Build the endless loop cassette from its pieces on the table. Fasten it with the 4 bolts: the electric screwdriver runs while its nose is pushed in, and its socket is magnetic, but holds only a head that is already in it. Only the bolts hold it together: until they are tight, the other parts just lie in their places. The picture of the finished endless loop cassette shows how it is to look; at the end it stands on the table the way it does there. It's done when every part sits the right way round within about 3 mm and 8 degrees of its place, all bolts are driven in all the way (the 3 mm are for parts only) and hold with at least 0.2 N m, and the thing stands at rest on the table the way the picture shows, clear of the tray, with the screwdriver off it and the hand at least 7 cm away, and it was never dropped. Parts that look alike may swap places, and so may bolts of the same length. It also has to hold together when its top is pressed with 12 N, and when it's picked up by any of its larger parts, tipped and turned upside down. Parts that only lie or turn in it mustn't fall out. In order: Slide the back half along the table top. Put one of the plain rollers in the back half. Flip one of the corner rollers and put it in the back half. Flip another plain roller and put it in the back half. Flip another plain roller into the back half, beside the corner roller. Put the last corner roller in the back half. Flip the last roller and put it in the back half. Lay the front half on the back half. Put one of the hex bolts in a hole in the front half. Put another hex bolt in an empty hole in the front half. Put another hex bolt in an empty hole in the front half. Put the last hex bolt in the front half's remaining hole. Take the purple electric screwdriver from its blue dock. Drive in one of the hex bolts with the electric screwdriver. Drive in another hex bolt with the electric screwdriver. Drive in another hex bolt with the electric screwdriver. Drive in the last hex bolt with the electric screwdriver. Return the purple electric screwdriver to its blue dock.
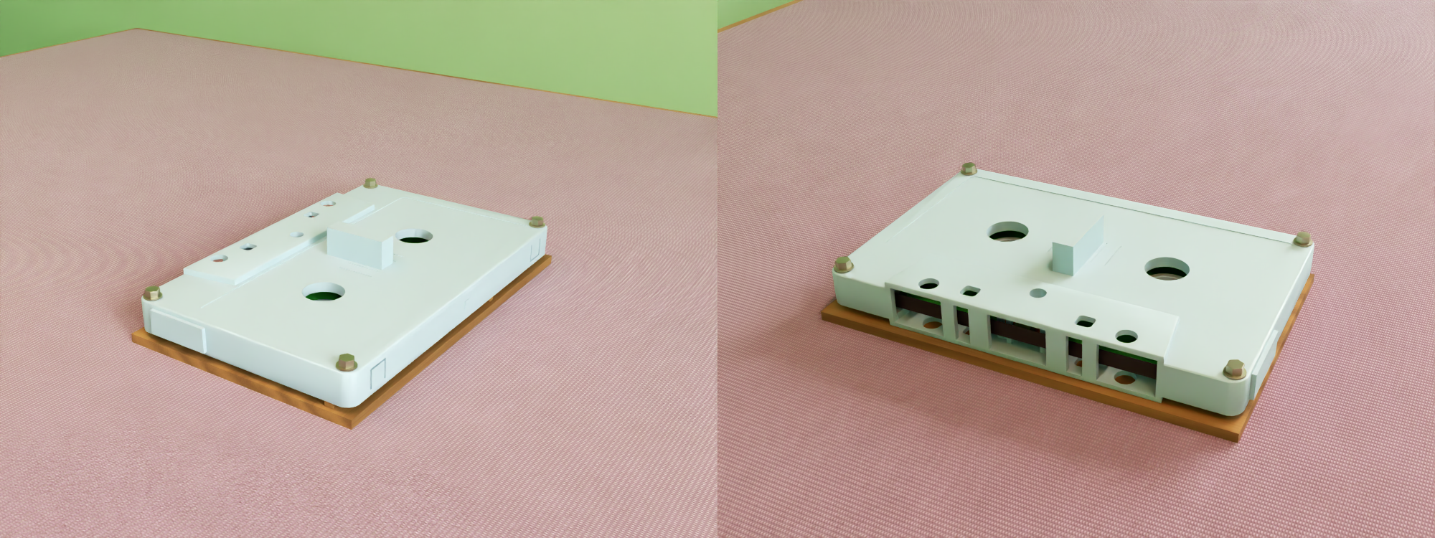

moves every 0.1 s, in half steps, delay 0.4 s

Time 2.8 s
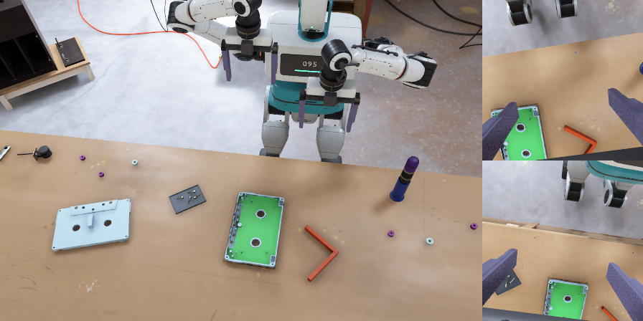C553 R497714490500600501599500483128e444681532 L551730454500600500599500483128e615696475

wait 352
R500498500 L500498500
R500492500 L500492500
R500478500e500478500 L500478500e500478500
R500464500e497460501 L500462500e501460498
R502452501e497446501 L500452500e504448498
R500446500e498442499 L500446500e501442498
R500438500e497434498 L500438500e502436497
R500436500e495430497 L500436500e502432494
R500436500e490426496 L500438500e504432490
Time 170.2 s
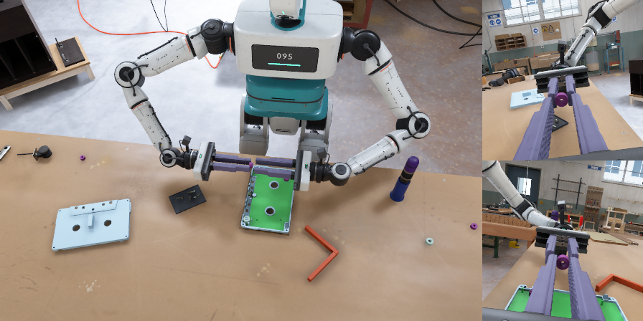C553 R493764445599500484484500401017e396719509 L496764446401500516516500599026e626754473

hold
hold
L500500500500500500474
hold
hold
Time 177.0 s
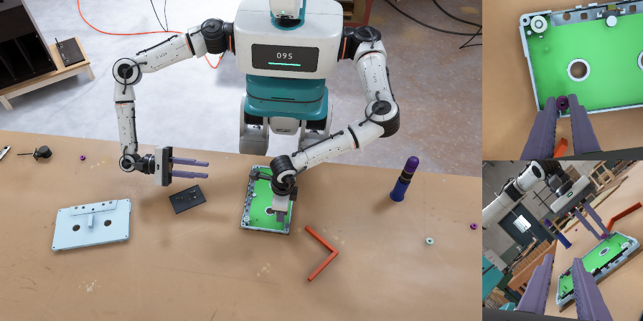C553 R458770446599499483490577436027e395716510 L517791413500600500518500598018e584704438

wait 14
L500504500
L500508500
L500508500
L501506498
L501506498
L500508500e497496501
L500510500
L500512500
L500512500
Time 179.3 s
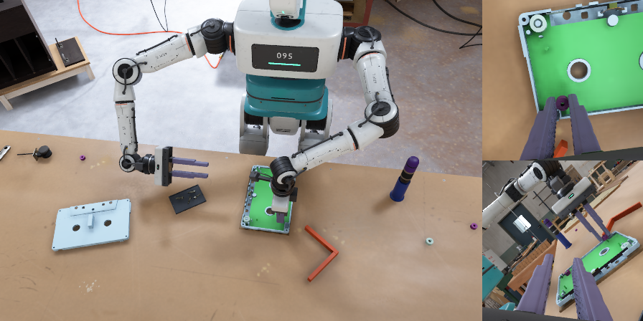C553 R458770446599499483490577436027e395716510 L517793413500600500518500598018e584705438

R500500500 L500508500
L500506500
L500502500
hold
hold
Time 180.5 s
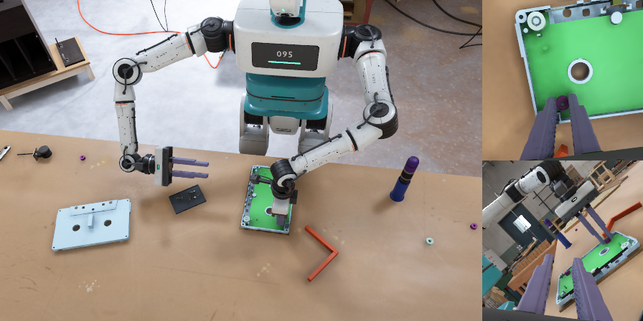C553 R458770446599499483490577436027e395715510 L517796413500600500518500598018e583706439

hold
hold
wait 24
L500502500500500500514
L500502500500500500506
hold
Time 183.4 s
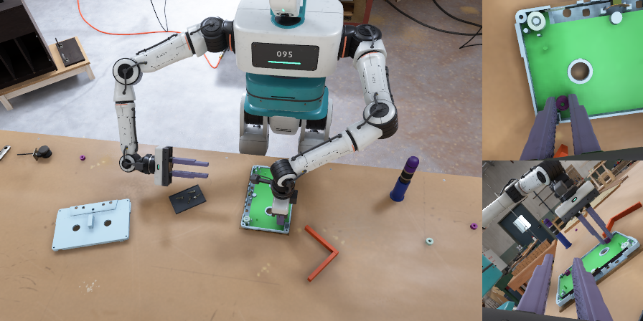C553 R458770446599499483490577436027e395715510 L517796413500600500518500598018e583706439

hold
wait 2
R500500500500500500505 L500498500
R483502504501500506500 L500480500500504500500
R462504511500500514504 L498458499500508500500
R440508519498500522500 L503440499500516500500
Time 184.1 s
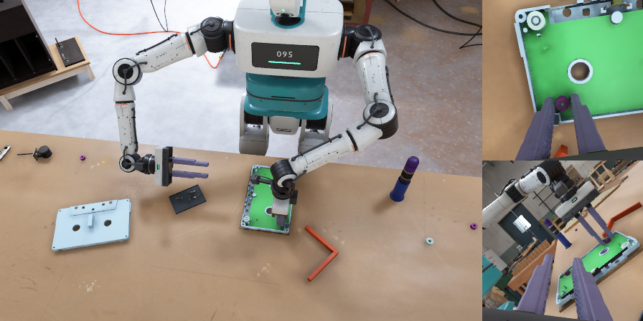C553 R458770446599499483490577436027e395715510 L517796413500600500518500598024e583706439

R424512525497498527500 L508434503500526500500
R415516529499498531500 L529444499500534500500
R408516532500498533504 L554464497501536498500
R406516532499498535500 L574480495501536498500e567482507
R405514529499498535506e492484535 L584490495500536500500
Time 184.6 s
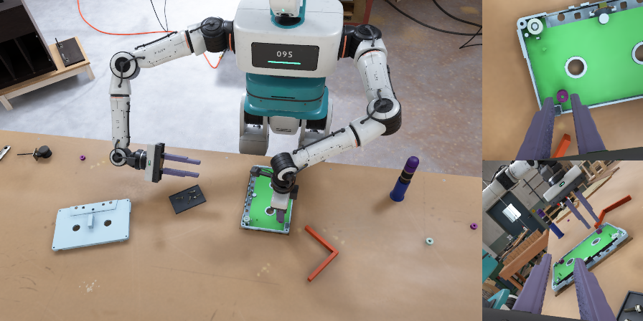C553 R446771450598514484479574436031e392711516 L518785413500600500530501595024e586700438

R404514531499496535500 L589496495500536500500e577492516
R401514532499496535500 L590498496503536499500
R402510530498496532500 L588494497501536498500
R405510529500496533505 L588498499501536498500
R404512531502494534500 L582496498501534498500e563494528
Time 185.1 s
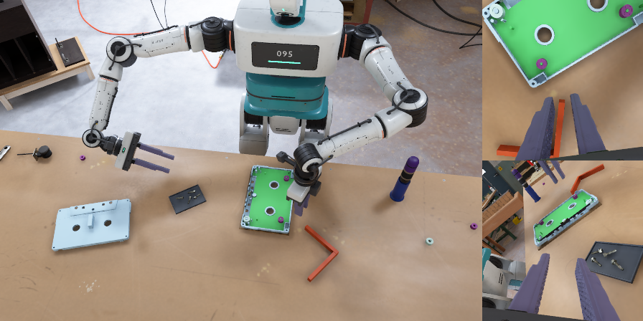C553 R420776458588544485458563435037e390706526 L537779412499600499560501580024e605697441

R400514533499494535500 L572496499501530498500
R399514535500494533500 L557496501501524498500
R399514535502494534504 L542498498500516500500
R400512533502494534500 L523498498500508500500
R400512533502494534500
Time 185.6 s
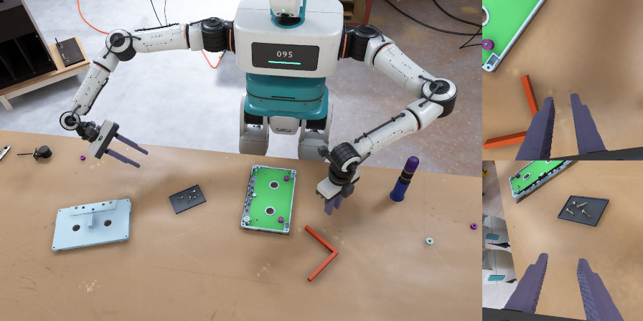C553 R393779467571570488443547433042e389703530 L560778411499600500583501556024e623696448

R400510533502494534500 L500500500
R399508532503492535505
R397508531503492535500
R396510529503492535500
R395512530503492535500e502494482
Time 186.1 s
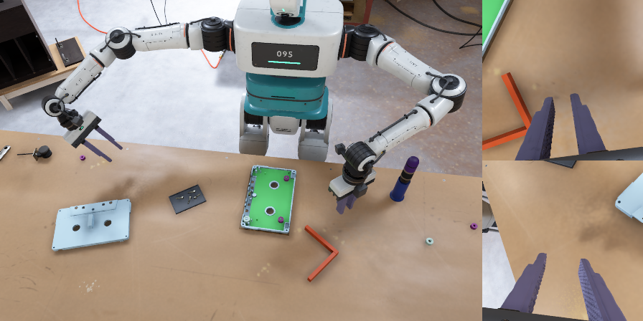C553 R365782477546588492434528430046e389702531 L566777411499600500587501550024e627696451

R397514527503492535500
R418526521503494533500
R445542512503494528506
R471544505503496521500
R490538501502498511500
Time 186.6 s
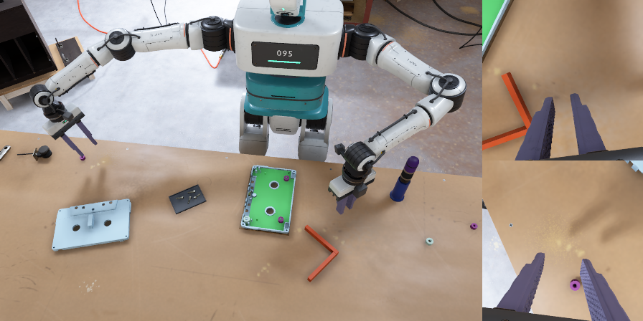C553 R337784486516599497433509426051e390701527 L566777411500600500587500550024e627695450

R500522500
R501508498499500502497
hold
R500500500
R500500500500500500507
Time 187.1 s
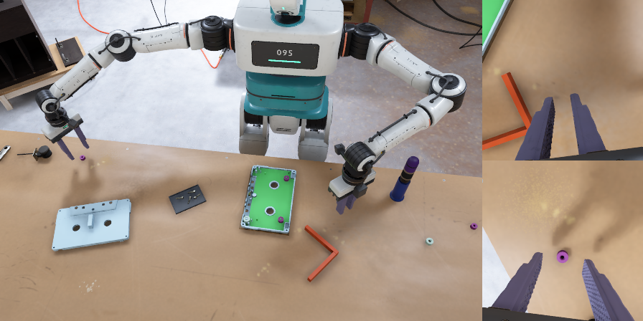C553 R329793488501600500435501424057e390703528 L566777411500600500587500550024e627695450

hold
hold
hold
hold
hold
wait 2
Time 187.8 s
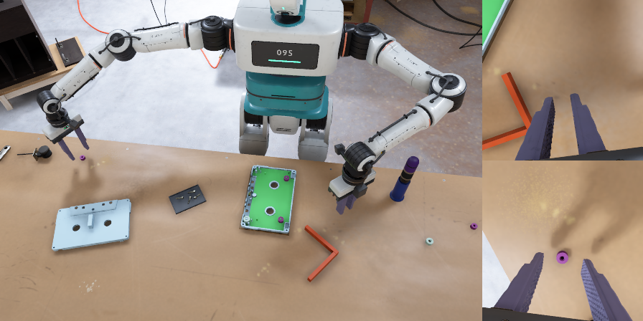C553 R329793488501600500435500424054e390703529 L566777411500600500587500550024e627695450

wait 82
R500504500500500500477
R500518500
R500530500500500500475
R500532500
R500526500
R498516499
hold
hold
R500498500500500500471
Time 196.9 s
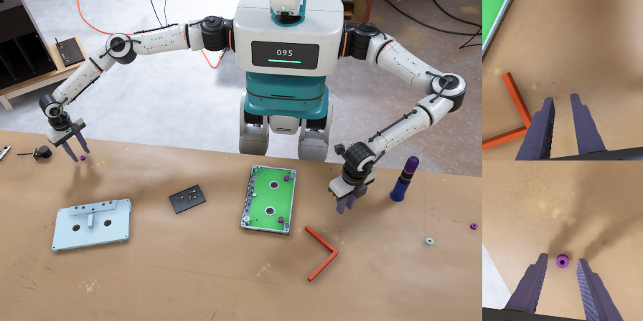C553 R329799488501600500435500424029e390706526 L566777411500600500587500550024e627695450

hold
hold
hold
hold
hold
hold
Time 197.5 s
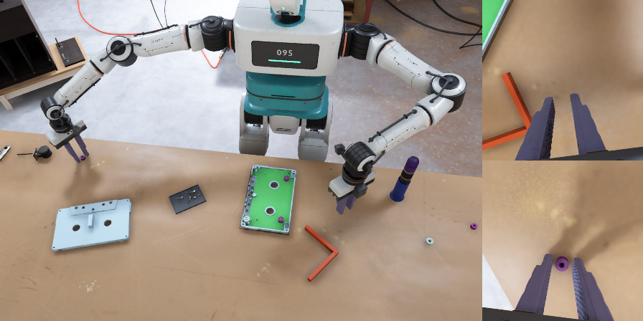C553 R329800488501600500435500424018e390706525 L566777411500600500587500550024e627695450

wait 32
R500492500500498500500 L499498502501500503500
R502472501499498497500 L491494506502496508500
R504448500498498492500 L484490514502492515500
R510424499498494485500 L476486518505488522500
R530418493498492477500 L473484520507484526500
R565434484496492473500 L469482523508482529500
R591456480496492473500 L469480526509482530500
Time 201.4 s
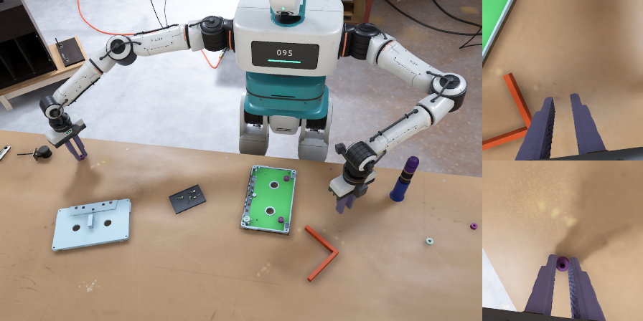C553 R329796488502600499435501424017e390704527 L564777412495600501586504551024e629696452

R604470479493492474500 L469478526511484531500
R609478475493492474500 L468478524511484531500
R611480471493492474500 L468478524511484531500
R611480471493492474500 L468478524512484529500
R608480472493492474500 L470478524514486530500
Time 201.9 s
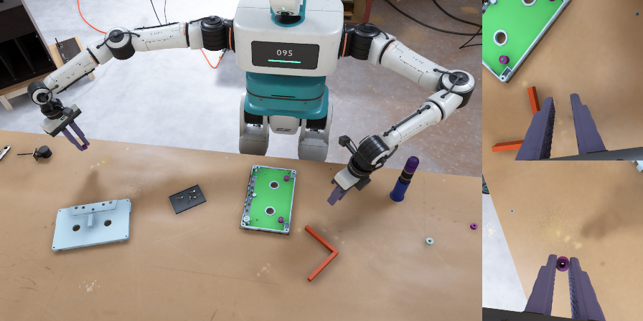C553 R344779484523597496442510419017e389700534 L557772418470595505574520565024e638699458

R605482470493492474500 L470478524517486530504
R607480471493492474500 L470478524517486530500
R607480474493492474500 L472476522517486530500
R606480475493494474500 L472476522517488530500
R605480473490494475500 L472476522517488530504e514508519
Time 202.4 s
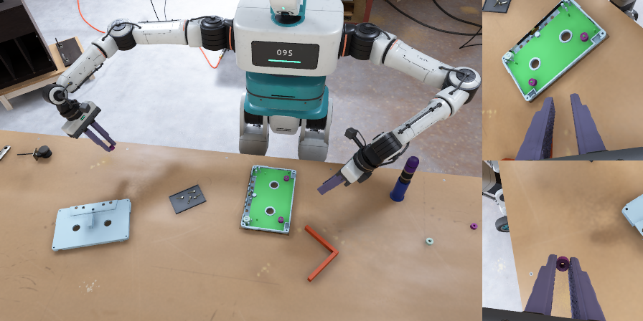C553 R373774477544590493452516414017e389701542 L548766425444582509556530577024e644703465

R605482473490494475500e501502503 L472476522518490528497
R605482473490494475500 L473472523519490529500
R606480475490494475500 L472474525519490529500
R607480478490496475500 L475476524519492529500
R607480478490496475500 L473472523519492529500
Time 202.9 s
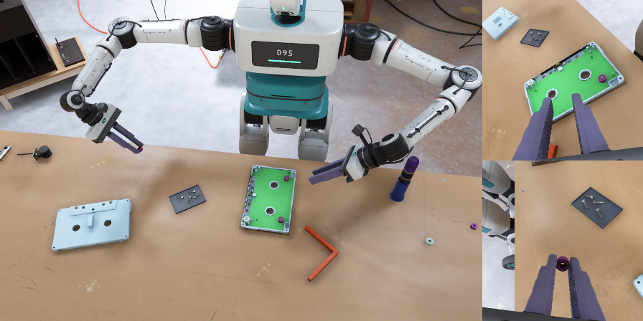C553 R402769469563577490462519409017e390702544 L540760431423562512538529588028e649705470

R605480477489496476500 L473472523522494528500
R602478478489496476500 L472474522522494528500e499536509
R602478478489496476500 L469478518522496528500
R603480476489496476500e499496468 L467484514522496528500e489550502
R604480471489496476500 L466488509520496527500
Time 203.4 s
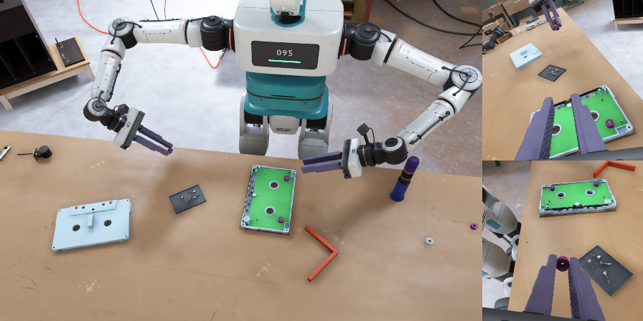C553 R430763462579560487471518406017e390701543 L533752438408537515523520595025e650711474

R602478470489498476500 L467492507519498526500e480564501
R602478475489498476500e500504455 L466494505516498520500e476568504
R602478478489498476500 L468494506510500511500
R603478476488500478500 L473496504503500507500e484530499
R603480476488500478500
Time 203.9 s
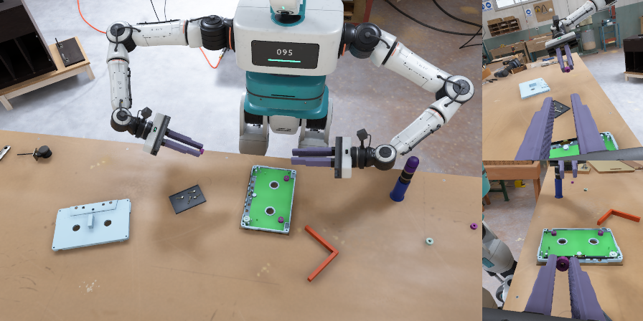C553 R458757455590541486479513403017e389702534 L524747442402509516517505598025e647724475

R603478476489500476500
R602476475487500475500
R596478476488500478500e523532434 L500500500
R587484480489500481500
R575490484491500485500
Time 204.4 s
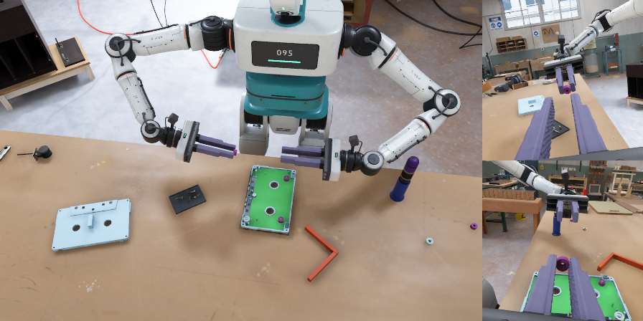C553 R486751448597519485483507402017e391705519 L518746443401499516516500599025e643732475

R558496487496502491500
R537498490
R517500496
R504500500498500499500
hold
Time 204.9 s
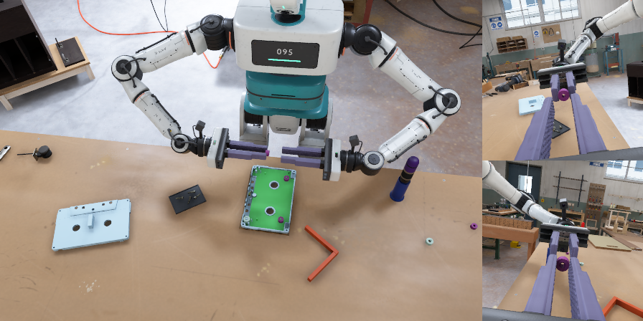C553 R510747443599501485485501401017e397714504 L518746443401500516516500599025e643732475

hold
hold
hold
hold
hold
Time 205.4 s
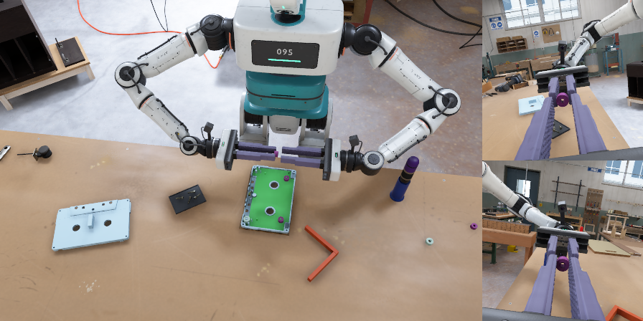C553 R513747442599500484484500401017e398716503 L518746443401500516516500599025e643731475

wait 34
L493500500e497512501
Re500494496 L486500500
L483500504e491516499
L486500503
L491502504e494514501
L494502501
hold
hold
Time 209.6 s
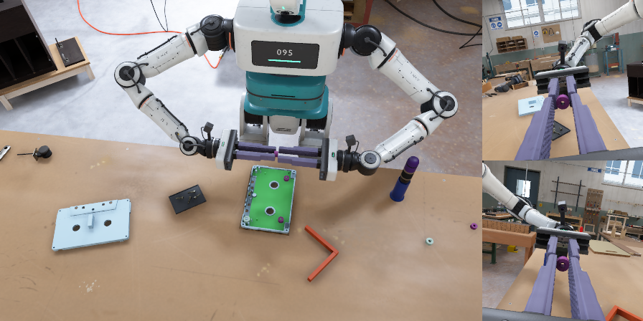C553 R513747442599500484484500401017e398715502 L515746443401500516516500599025e642735475

L501500498500500500475
hold
hold
hold
hold
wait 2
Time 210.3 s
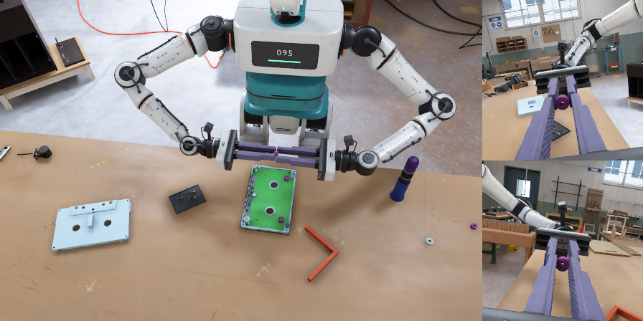C553 R513747442599500484484500401017e398715503 L514747443401500516516500599023e641736475

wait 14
R500500500500500500515
R500500500500500500510
hold
hold
R496500500 L501500498501500498500
R475500503502500501500 L508504495500500493500e502498504
R452502505506500499500 L512512489499500487500
R435504506517500496500 L501522484497500479500
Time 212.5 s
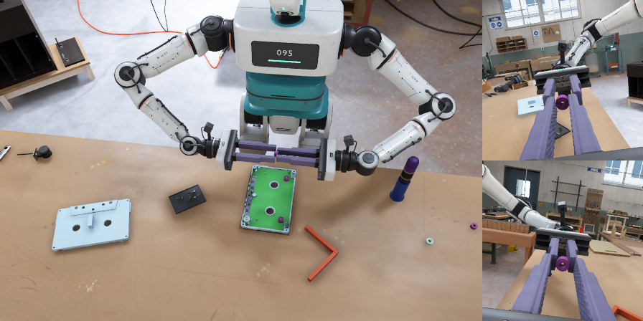C553 R513747442599499484484500401027e398715503 L514747443401500516516500599018e641736475

R424510504528500497500 L485530479495500471500e490476467
R422508503534500495500 L477534476494500465500
R427508503535498494500 L477534473493500462500
R431508503538498493500 L478534472493500462500
R430508502538500493500e494484517 L478534472493500462500
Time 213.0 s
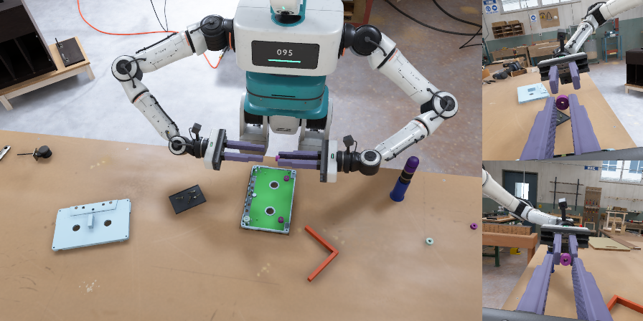C553 R500748443599500483484512402027e395711510 L514751440403515516517500599018e641732471

R429506504537500495500 L480536473493500462500
R427504503537500495500 L481536474493500462500
R428508501538500493500 L481536474493498462500
R430508502535500494500 L481534474492498464500
R436508504532500494500 L481532474492500464500
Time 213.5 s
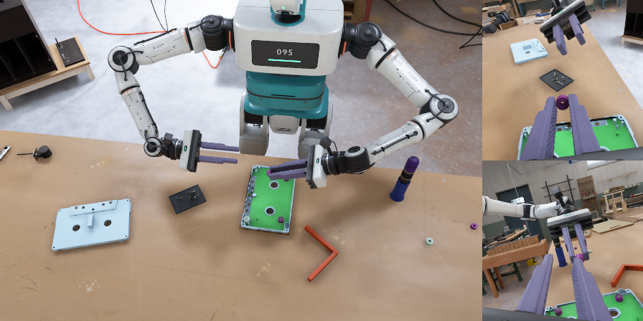C553 R480750445599500484486546412027e392707516 L508760433414548515517500599018e632721457

R446506503529500495500 L480532473495500463500
R458504502524500496500 L481532471493500462500
R471504501515500498500 L481530471493500462500
R486502500 L482528472493500462500
L482530472492500464500e407466478
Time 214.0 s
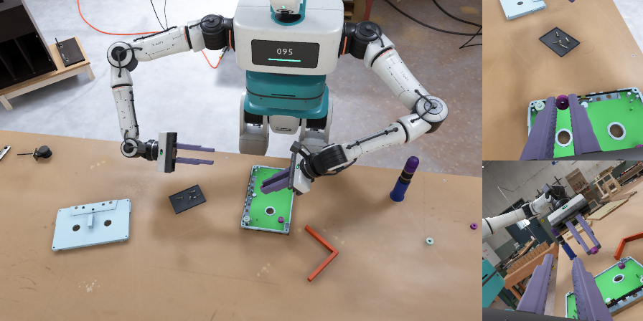C553 R462752446599499483489572431027e392707518 L502770425435575511517500599018e615711445

Re500496493 L484530473492500464500
L486528474493500462500
L491530480493500462500
L497534486494500465500
R500500500 L503538492493500470500
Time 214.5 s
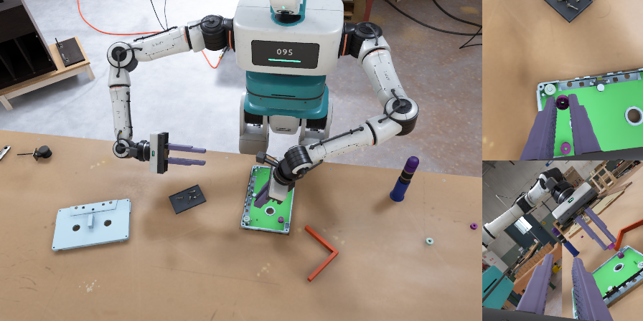C553 R458753446599500483490577437027e391707518 L498778418465593506518500598018e591703439

L507538497494500472500
L506536499496500481500
L503530499496500491500
hold
L501504498
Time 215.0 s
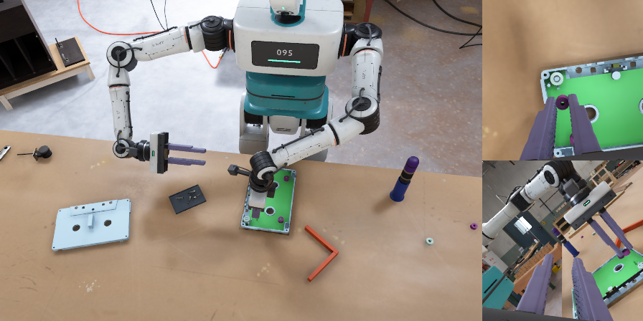C553 R458752446599500483489577437027e391706518 L497787414495600501518500598018e568703441

hold
hold
hold
L499500502501500498500
hold
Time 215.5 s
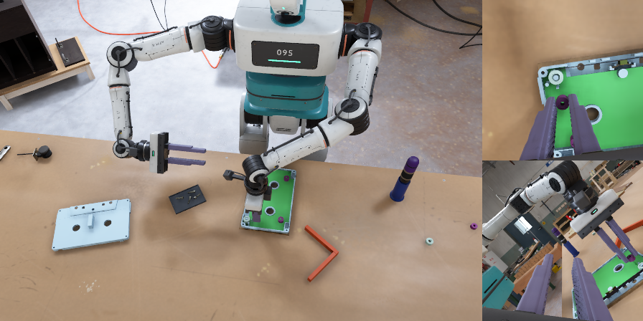C553 R458752446599500483489577436027e391706518 L498791414500600499518501598018e565704441

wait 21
L500502500
L503506499
L503510499
L500510500
L497508501
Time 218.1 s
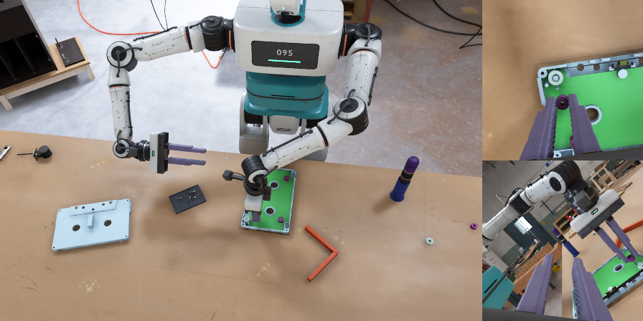C553 R458752446599500483489577436027e391706518 L497791414500600500518500598018e564705442

L499508502
L500508500
L500508500
L500510500
L500512500
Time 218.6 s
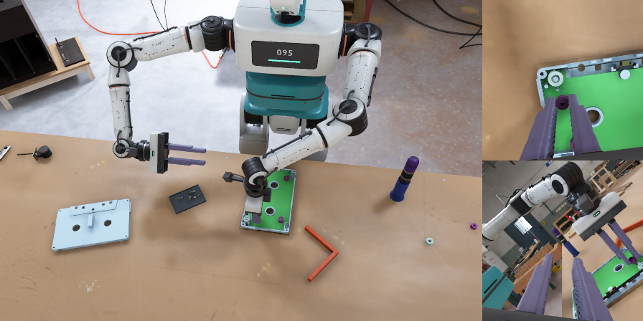C553 R458752446599500483489577436027e391706518 L498794414500600500518500598018e564706442

hold
hold
L501504498
hold
hold
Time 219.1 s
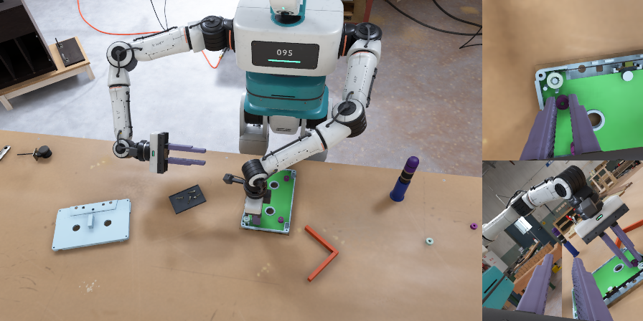C553 R458752446599500483489576436027e391706518 L497796414500600500518500598018e563707442

hold
hold
hold
hold
hold
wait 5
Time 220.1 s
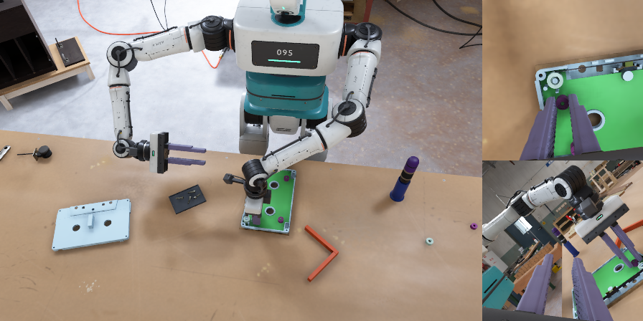C553 R458752446599500483489576436027e391706518 L497796414500600500518500598018e563708442

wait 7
L500500500
L500496500
L501496503
Le501490498
Re501502498 L501500503
L501502503e500500500
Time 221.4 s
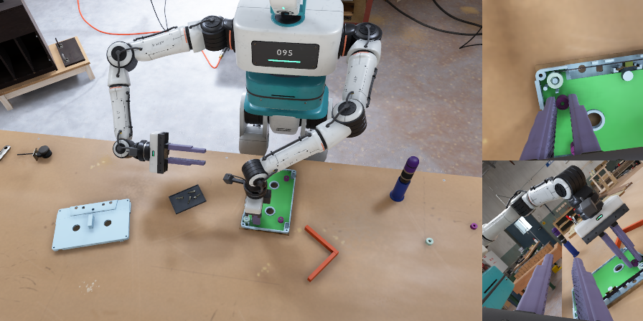C553 R458752446599500483489577437027e391706518 L497796414500600500518500598018e563707442

Re502496494 L502504501
hold
hold
L499504502
hold
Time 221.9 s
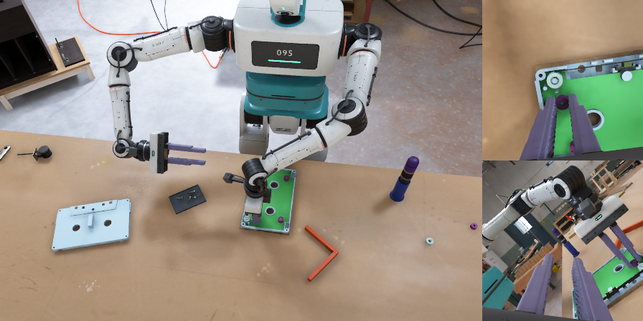C553 R458752446599500483490577437027e391707519 L498796414500600500518500598018e563706442

hold
hold
hold
hold
hold
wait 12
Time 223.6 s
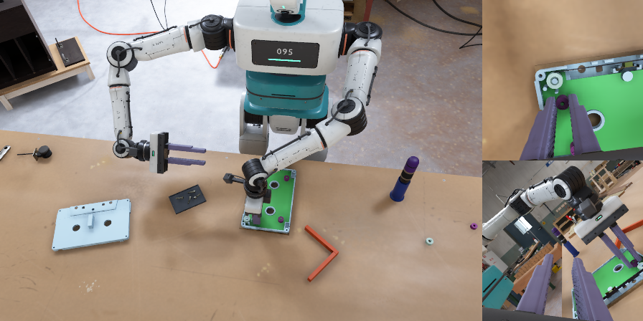C553 R458752446599500483489576436027e392706518 L498796414500600500518500598018e563706442

hold
hold
hold
hold
hold
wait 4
